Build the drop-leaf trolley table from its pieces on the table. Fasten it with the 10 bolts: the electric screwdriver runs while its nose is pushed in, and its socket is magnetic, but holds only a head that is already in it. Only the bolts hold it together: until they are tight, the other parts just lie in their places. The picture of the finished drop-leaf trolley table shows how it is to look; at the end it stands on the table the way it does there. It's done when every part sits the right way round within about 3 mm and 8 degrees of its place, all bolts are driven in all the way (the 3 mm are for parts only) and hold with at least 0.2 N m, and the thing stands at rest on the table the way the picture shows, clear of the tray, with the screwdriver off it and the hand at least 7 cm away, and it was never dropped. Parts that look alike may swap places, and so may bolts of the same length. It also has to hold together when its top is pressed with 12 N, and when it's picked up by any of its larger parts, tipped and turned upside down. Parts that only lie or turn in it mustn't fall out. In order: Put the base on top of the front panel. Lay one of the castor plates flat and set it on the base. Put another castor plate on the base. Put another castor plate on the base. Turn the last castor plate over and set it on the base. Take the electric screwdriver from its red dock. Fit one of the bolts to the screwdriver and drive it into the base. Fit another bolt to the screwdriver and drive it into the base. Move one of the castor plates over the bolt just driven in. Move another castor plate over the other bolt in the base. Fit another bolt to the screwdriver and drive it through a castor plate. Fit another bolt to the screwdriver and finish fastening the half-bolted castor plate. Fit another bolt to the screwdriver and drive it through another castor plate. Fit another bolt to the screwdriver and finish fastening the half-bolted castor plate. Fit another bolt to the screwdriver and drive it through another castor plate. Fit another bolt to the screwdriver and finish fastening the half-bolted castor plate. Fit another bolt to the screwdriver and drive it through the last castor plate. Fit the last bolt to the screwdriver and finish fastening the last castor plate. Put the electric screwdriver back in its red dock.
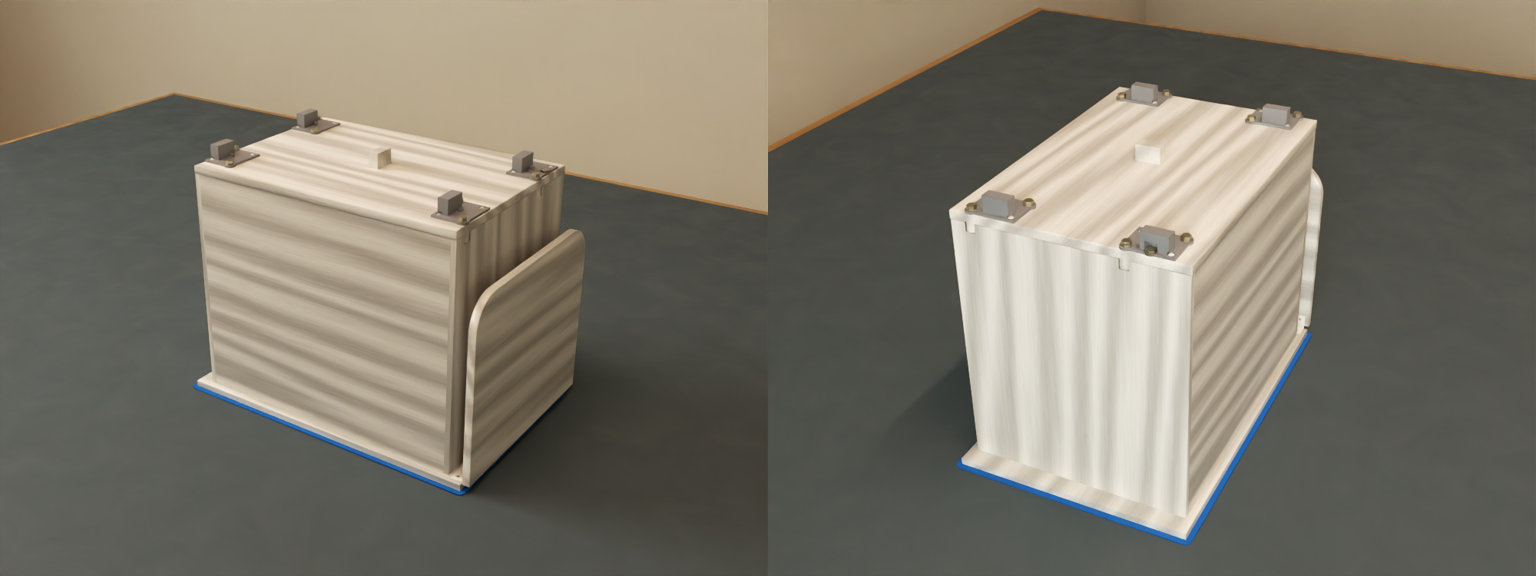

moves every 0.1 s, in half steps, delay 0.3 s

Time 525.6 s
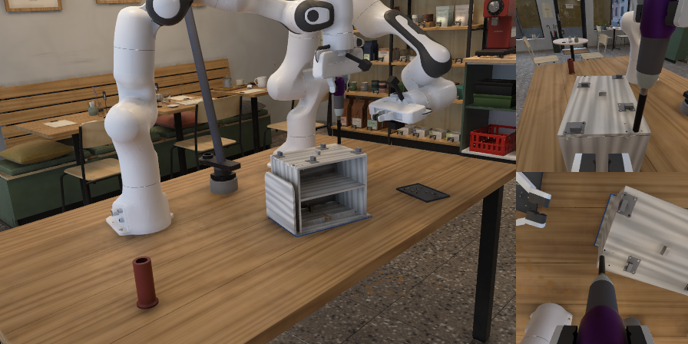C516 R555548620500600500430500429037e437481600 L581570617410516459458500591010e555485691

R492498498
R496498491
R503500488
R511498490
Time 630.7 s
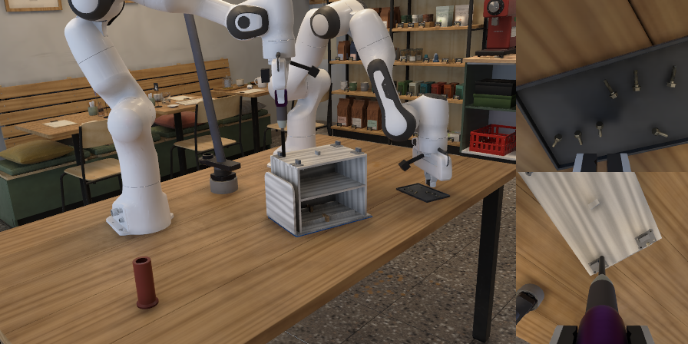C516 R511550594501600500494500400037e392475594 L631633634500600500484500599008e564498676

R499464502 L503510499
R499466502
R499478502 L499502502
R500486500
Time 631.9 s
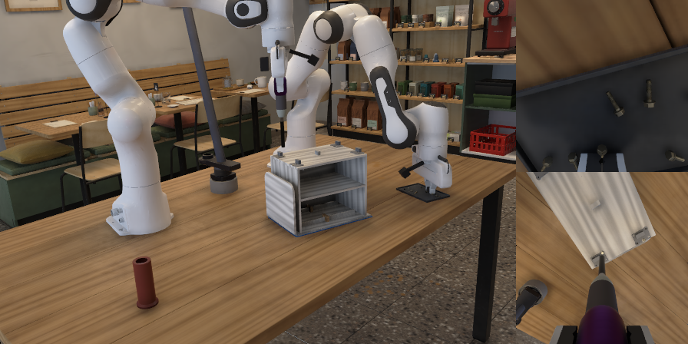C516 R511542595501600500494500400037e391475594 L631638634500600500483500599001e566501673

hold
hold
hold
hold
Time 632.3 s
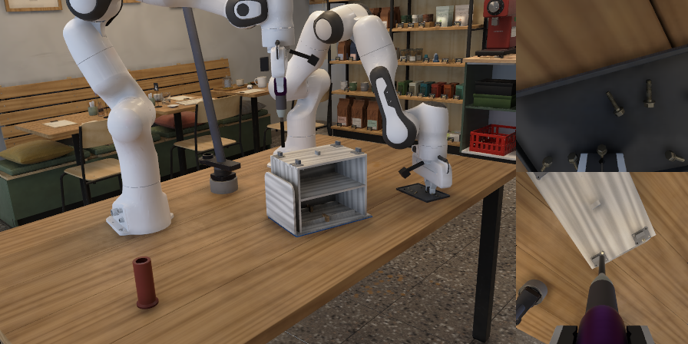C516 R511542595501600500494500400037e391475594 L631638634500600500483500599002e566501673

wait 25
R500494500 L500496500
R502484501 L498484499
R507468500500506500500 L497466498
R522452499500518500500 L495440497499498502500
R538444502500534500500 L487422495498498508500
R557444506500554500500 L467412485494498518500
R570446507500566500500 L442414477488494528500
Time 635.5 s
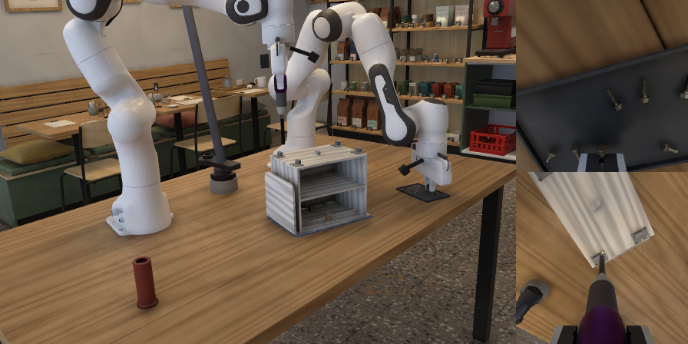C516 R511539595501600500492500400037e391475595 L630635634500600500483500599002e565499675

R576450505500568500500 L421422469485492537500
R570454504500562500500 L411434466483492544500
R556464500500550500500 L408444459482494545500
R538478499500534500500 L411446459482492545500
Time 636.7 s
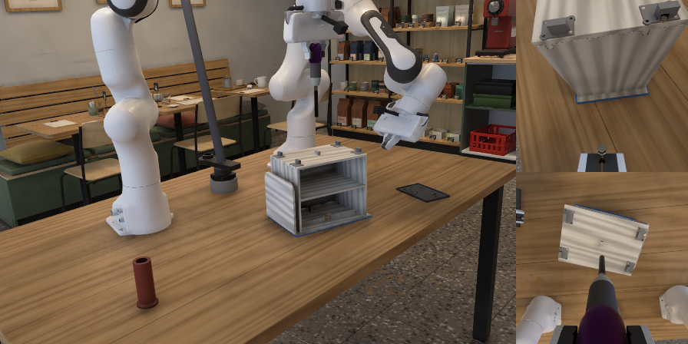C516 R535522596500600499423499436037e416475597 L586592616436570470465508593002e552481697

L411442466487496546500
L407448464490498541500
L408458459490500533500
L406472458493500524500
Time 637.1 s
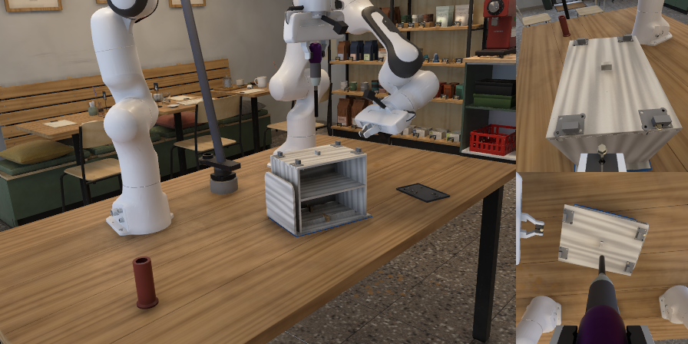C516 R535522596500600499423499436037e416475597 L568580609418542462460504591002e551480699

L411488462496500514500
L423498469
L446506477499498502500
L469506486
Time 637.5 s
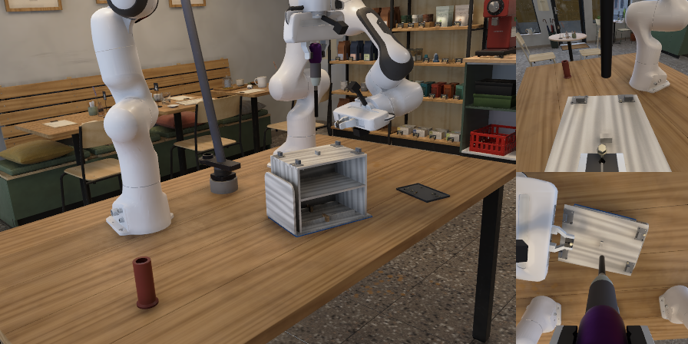C516 R536522596500600499423499436037e416475597 L548571601411519459458500591002e548480697

L487504495
hold
hold
hold
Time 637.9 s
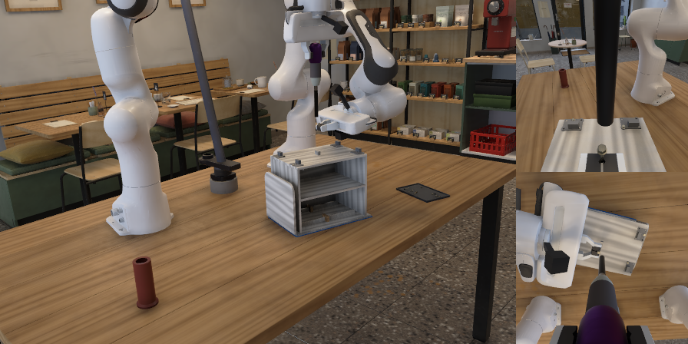C516 R536522596500600499423499436037e416475597 L536571596411516458458500591002e545480696

hold
L498500499
hold
L500500500
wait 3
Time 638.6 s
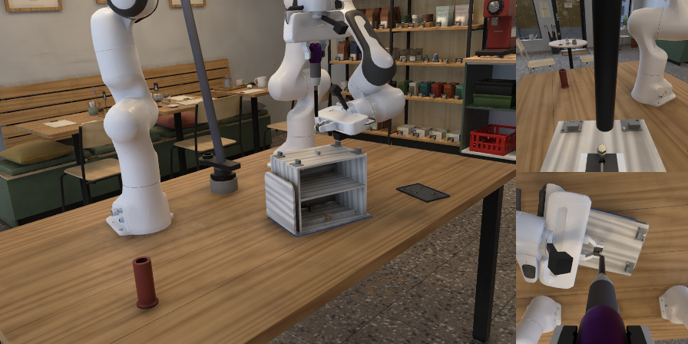C516 R535522596500600499423499436037e416475597 L536571595411517458458500591002e545480696

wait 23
R502506501
R504518500
R504522500
R504518500
R503512499
R501508498
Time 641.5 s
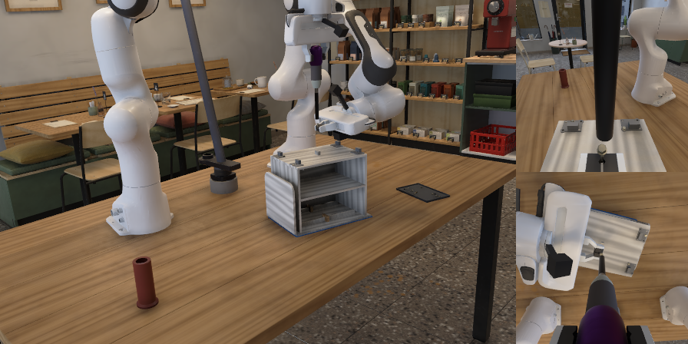C516 R536524596500600499423499436037e416475597 L536571595411517458458500591002e545480696

R500504500
R499504502
hold
hold
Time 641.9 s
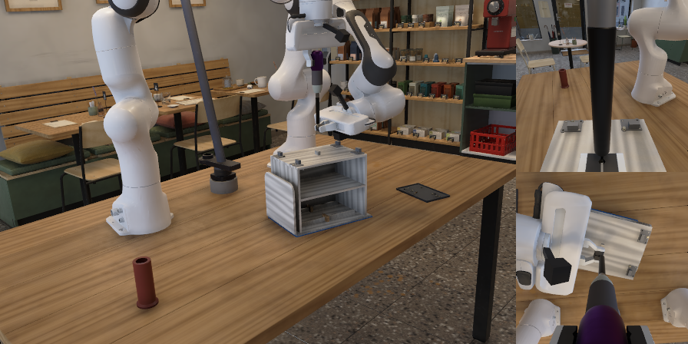C516 R536527596500600499423499436037e416475597 L536571595411517458458500591002e545480696

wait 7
L500498500500500500514
L500498500500500500508
hold
hold
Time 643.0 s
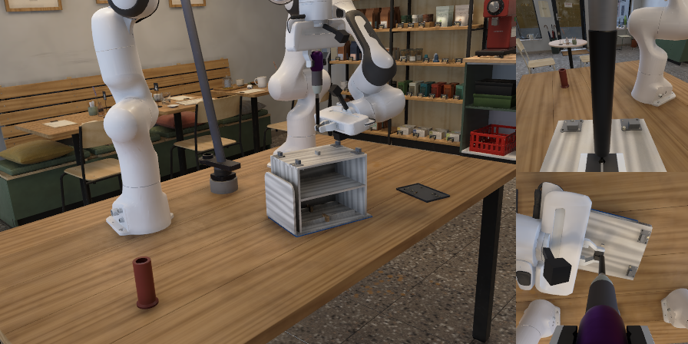C516 R536527596500600499423499436037e416475597 L536572596411517458458500591002e545480696

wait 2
L502502501
L507502504
R498496499 L517500510
R493494500 L534498518
R483494501 L545498522
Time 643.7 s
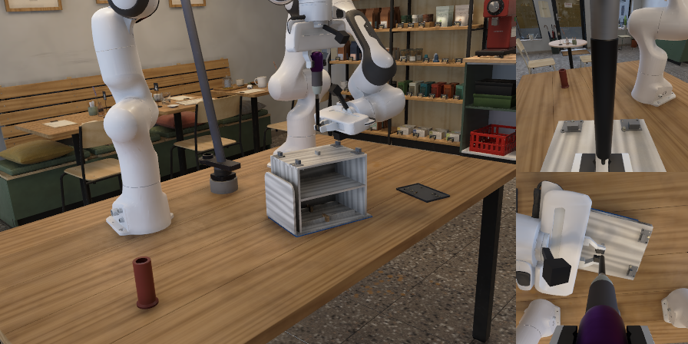C516 R536528596500600499423499436037e416475597 L536571596411517458458500591010e545480696

R461500503 L540498519
R438508503 L522496513
R417514507e414498496 L510498506
R404518509500500500500
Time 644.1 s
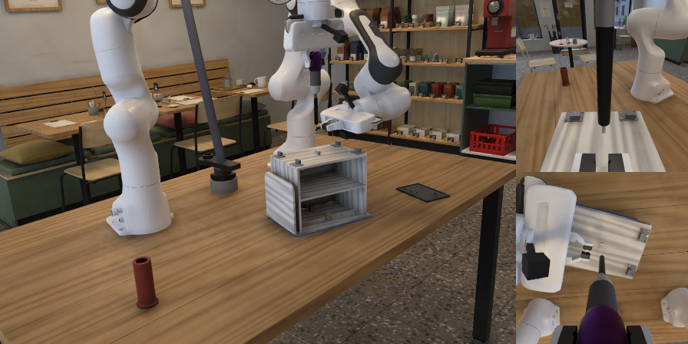C516 R535527596500600499423499436037e414475597 L542571599411517458458500591010e547480697

R402518509 L500500500
R412524508
R435542504
R459556499
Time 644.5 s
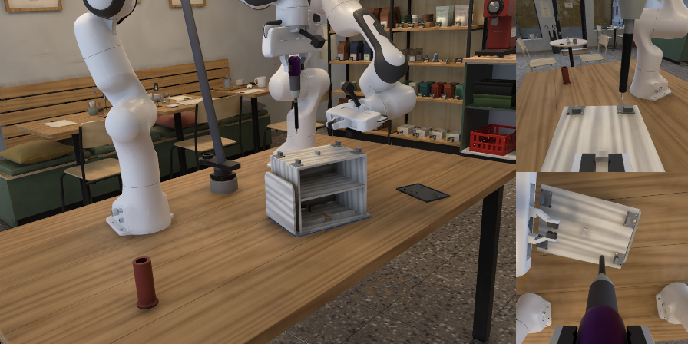C516 R518530597501600499423500436037e398474597 L545571601411517458458500591010e547480698

R480550498
R496532500
R500514500
hold
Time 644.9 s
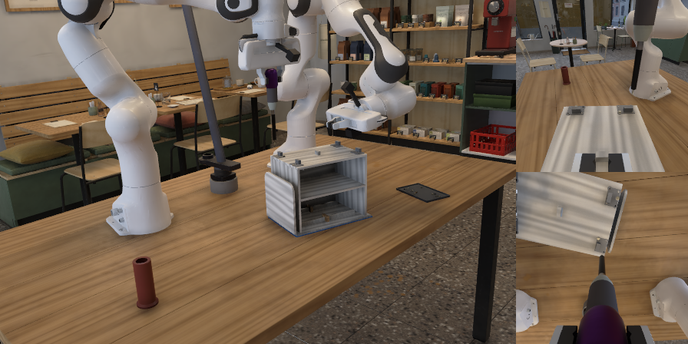C516 R504539598500600499423500436037e384477597 L545571601411517458458500591010e547480698

hold
hold
hold
hold
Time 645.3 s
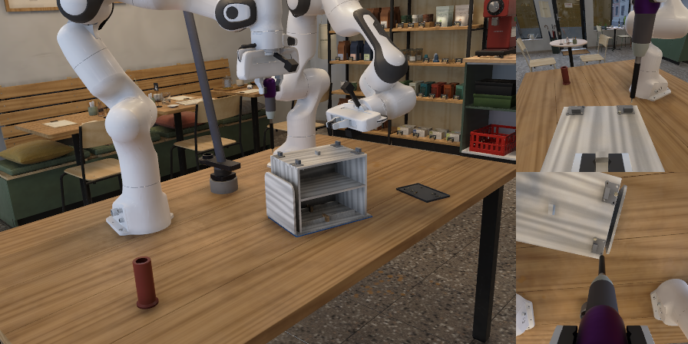C516 R503544598500600499423500436037e384477597 L545571600411517458458500591010e547480698

hold
hold
hold
hold
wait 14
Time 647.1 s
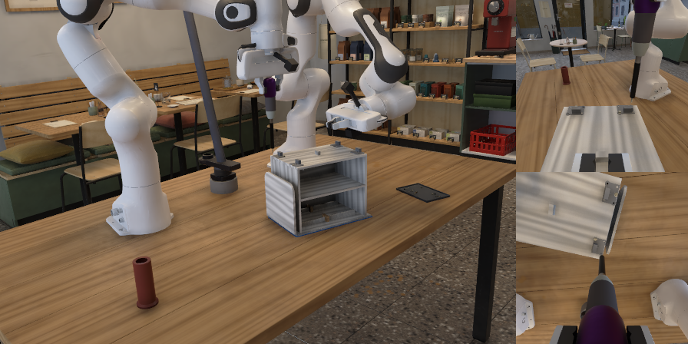C516 R503544598500600499423500436037e384477597 L545571601411517458458500591010e547480698

hold
hold
hold
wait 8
R502502501
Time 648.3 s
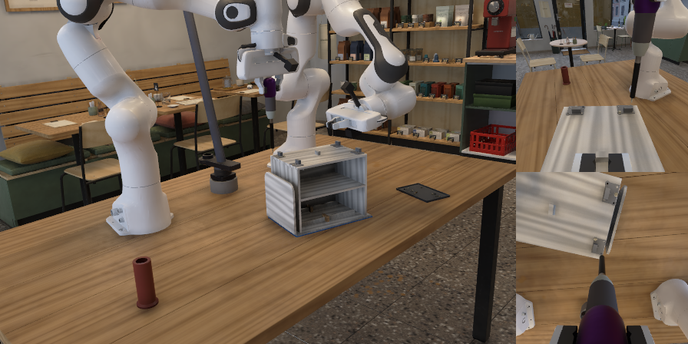C516 R503544598500600499423500436037e384477597 L545571601411517458458500591010e547480698

R503508502
R503512502
R500508500
R498504499
R498504499
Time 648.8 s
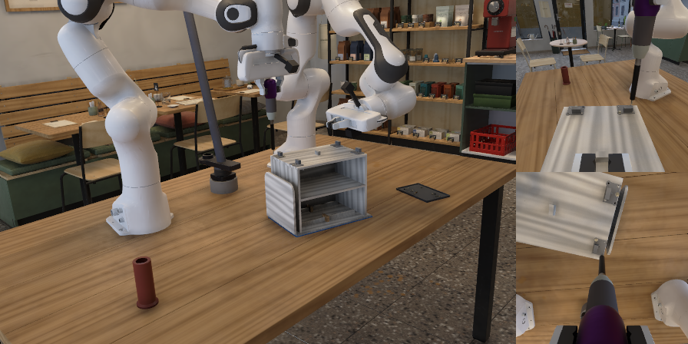C516 R504545598500600499423500436037e384477597 L545571601411517458458500591010e547480698

R500504500
R500504500
hold
hold
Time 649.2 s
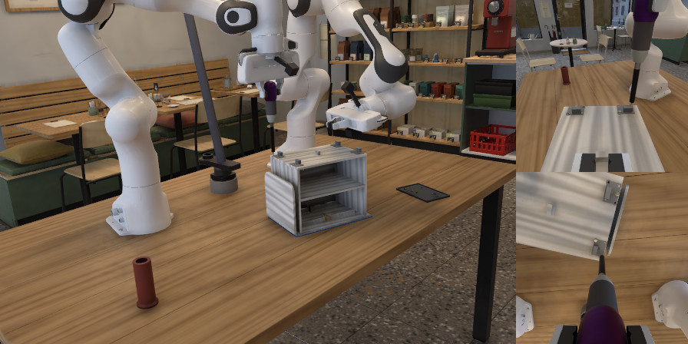C516 R504547598500600499423500436037e384477597 L545571601411517458458500591010e547480698

hold
hold
hold
hold
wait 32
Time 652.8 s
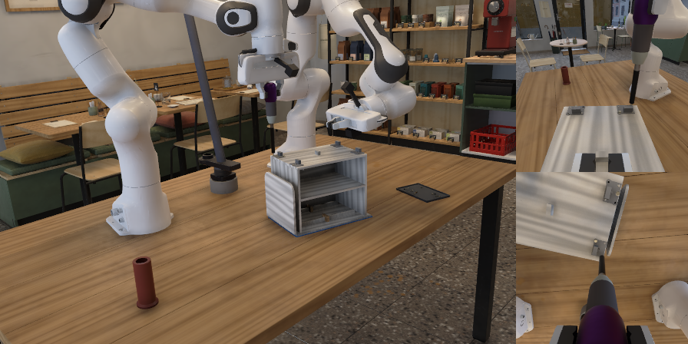C516 R504547598500600499423500436037e384477597 L545571601411517458458500591010e547480698

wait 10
R500500500 L507498504
R500504500 L517496507
R500506500 L536492517
R500508500 L558488527501500498500
R500508500 L581498536503500490500
R500510500 L593516539507502481503
R500510500 L595536535512502472503
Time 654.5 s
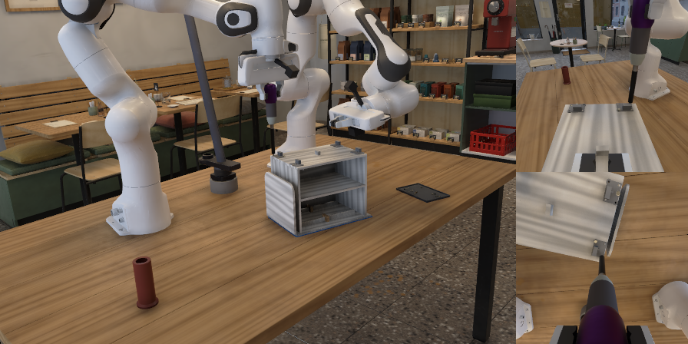C516 R504548598500600499423500436037e385477597 L549570602411517458458500591010e548480698

R501512498 L589550530515502463503
L585560525517502456496
L588566524516502454500
R499508502 L589568527517504452500
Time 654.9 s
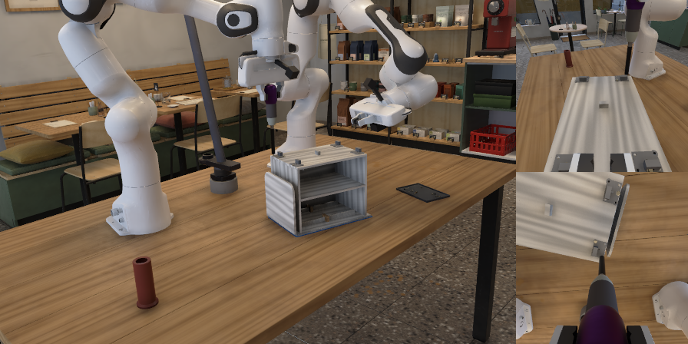C516 R504548598500600499423499436037e385476597 L567573610413530460458501591013e552480700

R499510502 L589564530519504453500
L588564529519504453500
L587570526520502451500e505510475
L586572523520504451500
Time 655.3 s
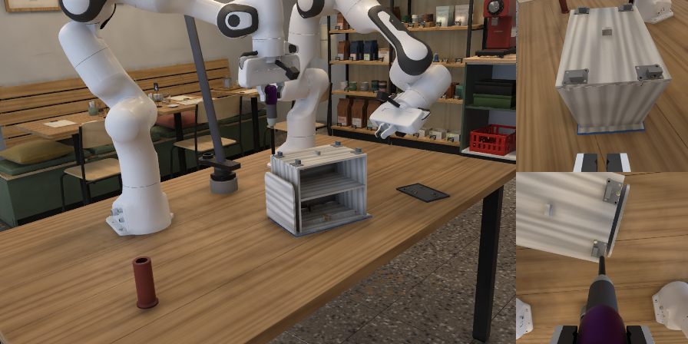C516 R504549598500600500423499436037e385476597 L586586616427559466461504592007e554481698

R500510500 L586570523520504451500
L586568523520504451500
R500512500 L581568520520504451500
L580572522520506454500
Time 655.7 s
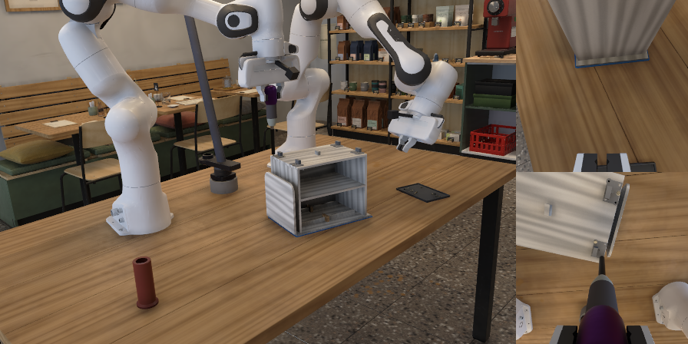C516 R504549598500600499423499436037e385476597 L605600621450584478465504594007e556484693

R499510502 L581572524519506456500
L567576521515504463500
L545578510511502474500
R498512499 L522568502506502485500
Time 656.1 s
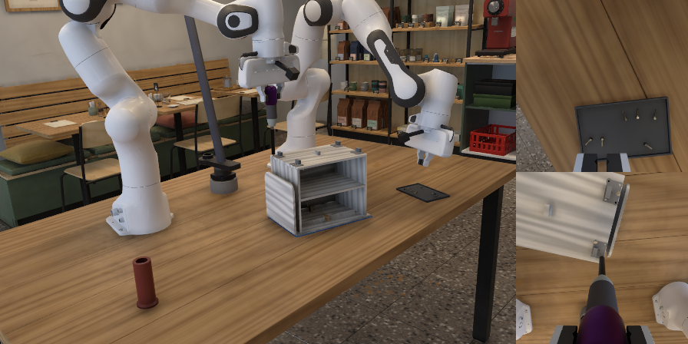C516 R504549598500600499423499436037e385476597 L623614626480598492469502595007e559489686

L508548498
R501512498 L502526497500500496500
hold
R500512500 L498502499
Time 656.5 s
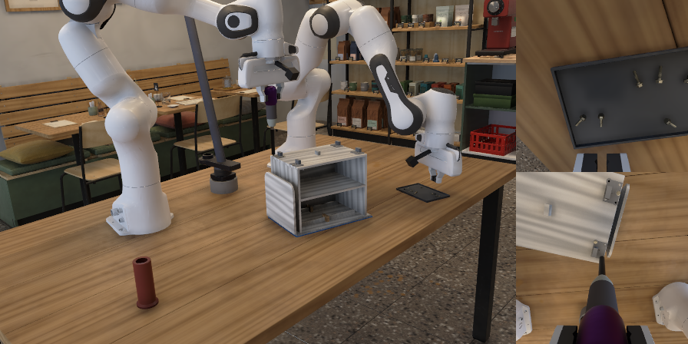C516 R504549598500600499423499436037e385476597 L633629629498600500471499596007e564498675

R499514502
hold
hold
hold
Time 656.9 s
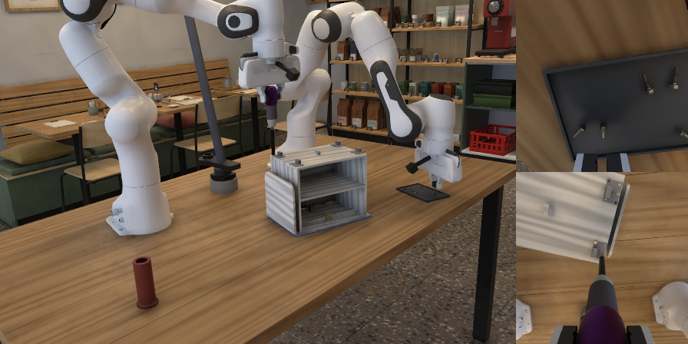C516 R504549598499600499423499436037e385476597 L633632629500600501471499596007e564500674

hold
R502512501
hold
hold
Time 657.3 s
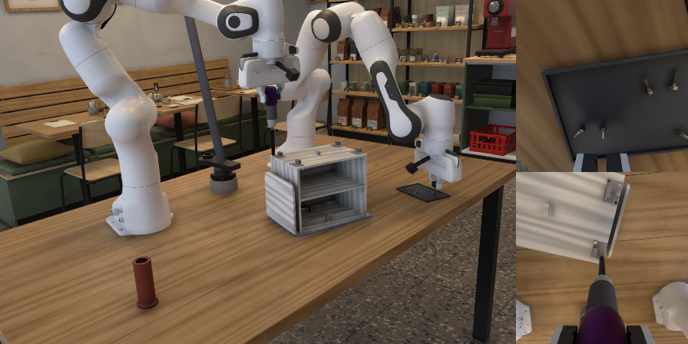C516 R504550598499600499423499436037e385476597 L633632629500600501471499596007e564500674

hold
hold
hold
hold
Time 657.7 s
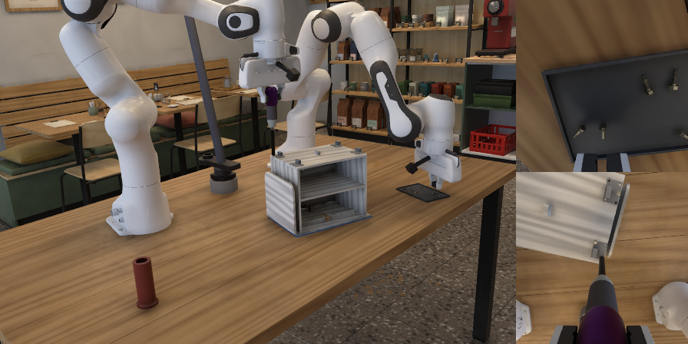C516 R504550598499600499423499436037e386476597 L633632629500600501471499596007e564500674

hold
R499510502
hold
hold
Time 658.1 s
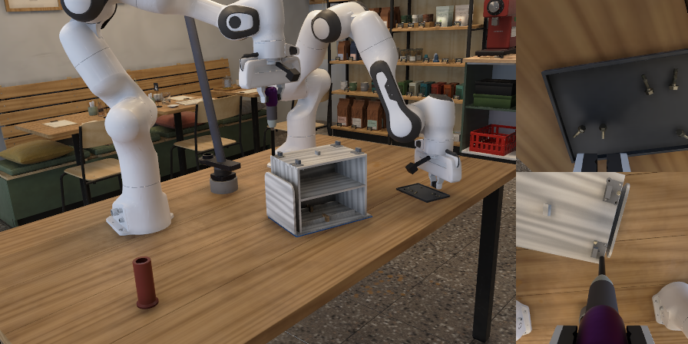C516 R504550598499600499423499436037e386476597 L633632629500600501471499596007e564500674

hold
hold
hold
hold
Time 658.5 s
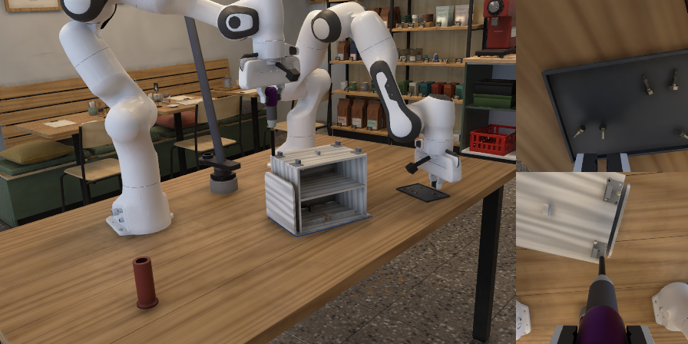C516 R504550598499600499424499435037e386476597 L633632629500600501471499596007e564500674

hold
hold
hold
hold
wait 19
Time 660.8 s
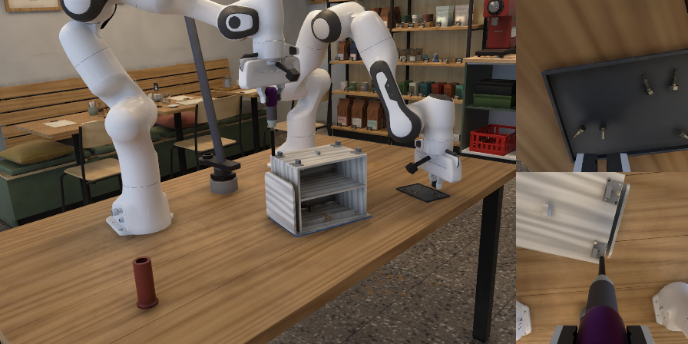C516 R504550598499600499423499436037e386476597 L633632629500600501471499596007e564500674

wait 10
R500506500 L500506500
R502500501 L502514501500502500500
R501496503 L502522504500504500500
R499492502 L501526503
R499484502 L499524502
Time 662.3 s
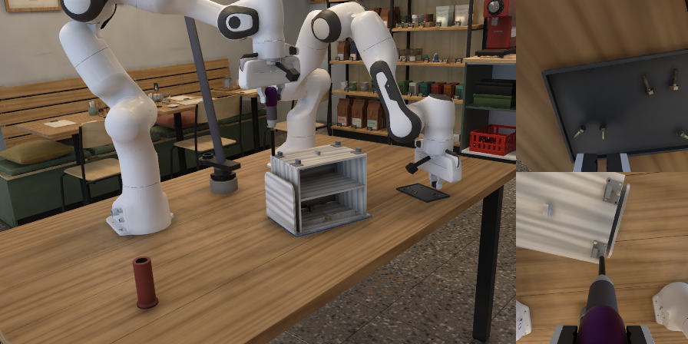C516 R504550598499600499423499436037e386476597 L633633629500600500471500596007e564500673

R500470500 L499516502
R502464501 L501508503
R503470499
R502482501
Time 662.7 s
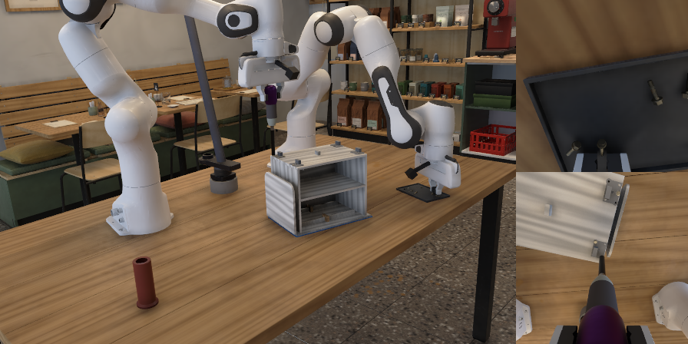C516 R504548599500600499423499436037e385476598 L633638629500600501473499596007e567503672

R500492500
hold
L499500502500502500493
hold
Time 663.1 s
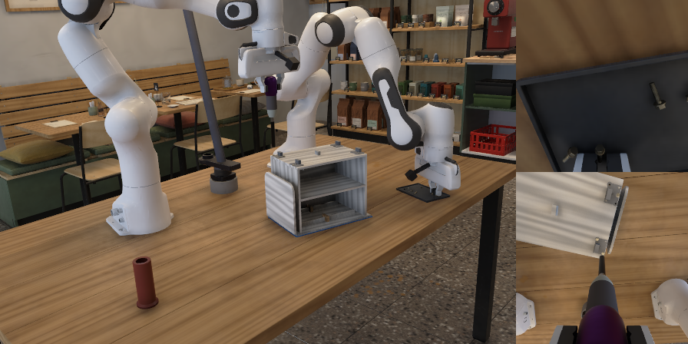C516 R504542599500600500423500436037e384477598 L634639630500600500473500596007e567504672

L500500500500500500500
hold
hold
hold
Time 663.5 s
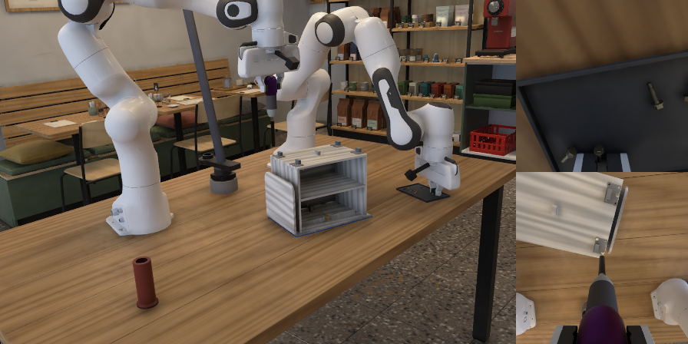C516 R504542599500600499423500436037e384477598 L633639630500600500474500597005e567503672

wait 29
R500494500 L500498500
R500482500 L500486500
R505468499500496500500 L500468500
R522456494500484500500 L498440499499500502500
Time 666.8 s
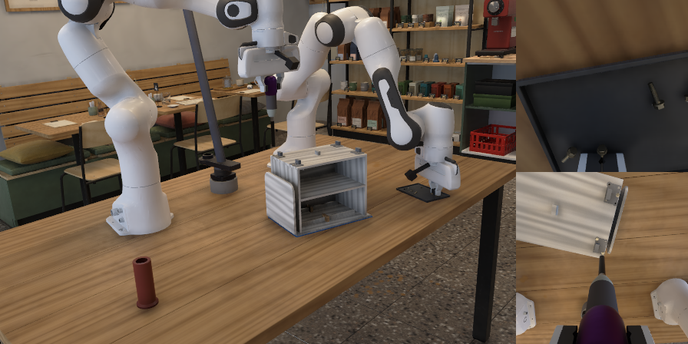C516 R504542599500600499423500436037e384477598 L633639630500600500473500596002e567503672

R545450491500472500500 L490420497498500508500
R570446492500458500500 L467410485493498517500
R587444494500446500500 L441416479489496526500
R594446495500442500500 L420426471487496534500
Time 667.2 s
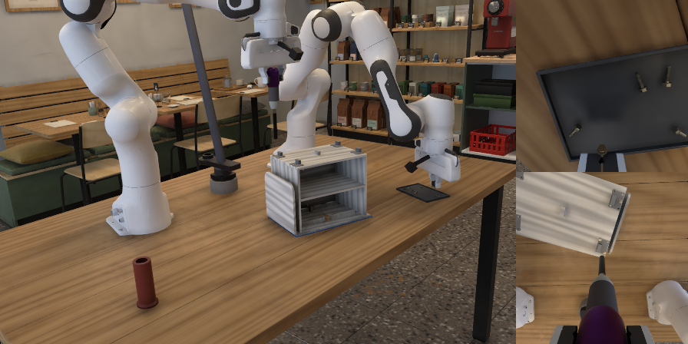C516 R507535598500600499429500430037e385476597 L633630630499600500473500596002e565499674

R589450495500446500500 L406436470483496541500
R574462497501456498500 L402442473482494545500
R557476499499466497500 L405442476481494547500
R535496500499480497500 L404442474481496547500
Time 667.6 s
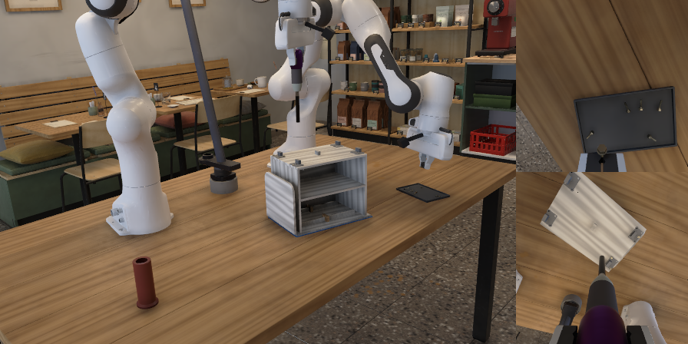C516 R525524596500600500462500408037e402474596 L620613625480598491471503596002e559489685

R519510500500490500500 L403442471481496547500
R505510499 L405440467482496545500
L409438465482496545500
L412436464483498548500
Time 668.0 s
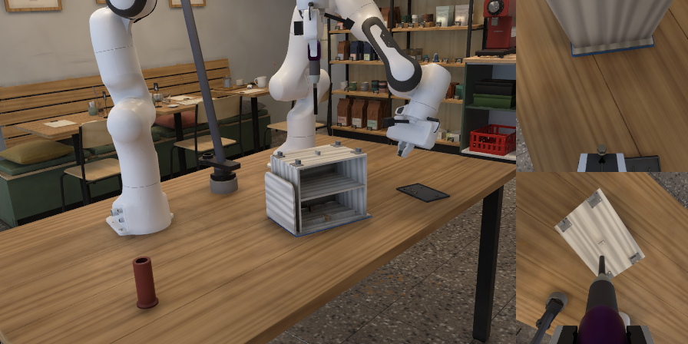C516 R536520596501600500483500401037e415475596 L599601620452585477465505594002e555483694

R500498500 L411436466483498548500
L412436469481498547500
L410438472482498545500
L406442470485498545500
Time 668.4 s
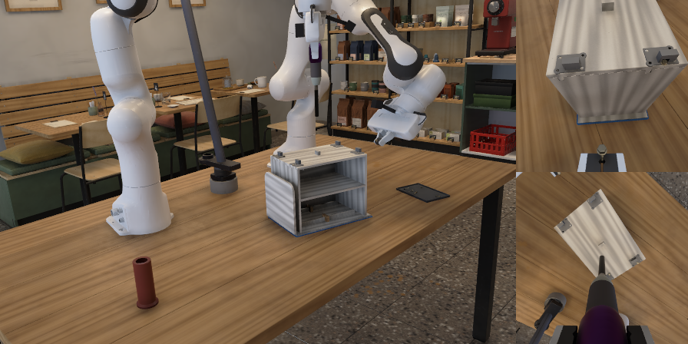C516 R536521596500600500483500401037e416475596 L580588613429562467461504592002e552481698

L402448465487498541500
L398458461489500535500
L400472462492500525500
L405488460494500515500
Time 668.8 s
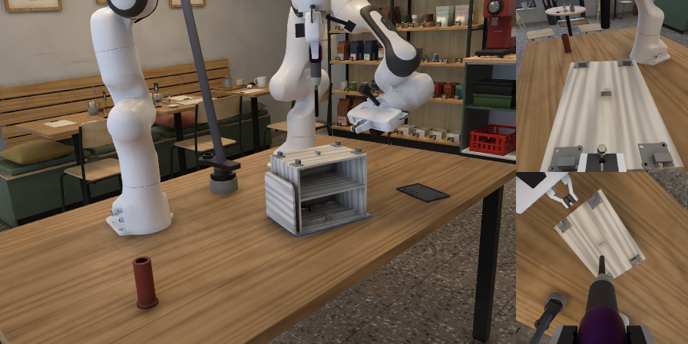C516 R536521596500600500483500401037e416475596 L561575606414533460458502591002e550480699

L417500463496498507500
L441506474
L465504484
L485502494
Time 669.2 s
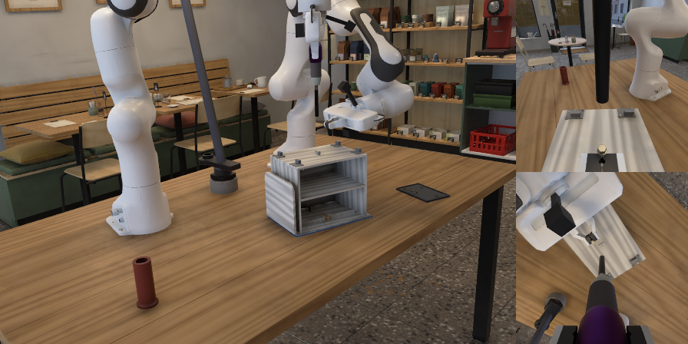C516 R536521596500600500483500401037e416475596 L541570598410517459458500591002e546480698

R500498500
hold
hold
hold
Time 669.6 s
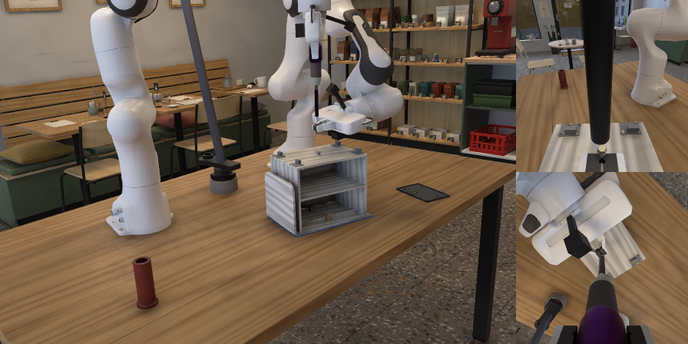C516 R536521596500600500483500401037e416475596 L534571595411517458458500591002e545480697

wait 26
R500500500
R497508498
R494514499
R494518499
R496516500
R498512499 L500498500
